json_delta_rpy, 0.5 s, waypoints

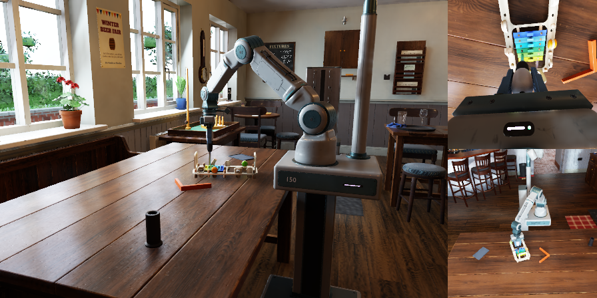R -198 -522 166, 0 0 -100, 95 30 0, 34. Base. Camera 1313 100 444, -92 -33 -19, -34 94 0

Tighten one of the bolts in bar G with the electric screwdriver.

{"arm": {"position": {"x": 22.7, "y": 6.6, "z": -1.0}, "rotation": {"roll": -3.1, "pitch": 10.3, "yaw": -0.2}, "grip": 0.00}}
